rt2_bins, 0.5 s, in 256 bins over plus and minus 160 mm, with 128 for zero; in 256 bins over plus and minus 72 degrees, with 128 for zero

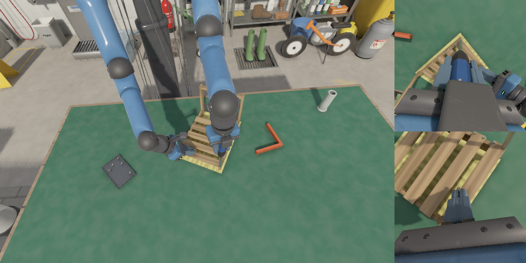R 594 -29 74, 0 65 -76, 100 0 0, 2. L 696 62 211, -1 1 -100, -6 -100 -1, 34. Base. Camera 1006 -95 802, -56 14 -81, 33 94 -6

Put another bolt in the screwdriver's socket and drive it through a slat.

0 128 128 126 128 128 128 242 128 128 127 128 128 128 190 128 128 128
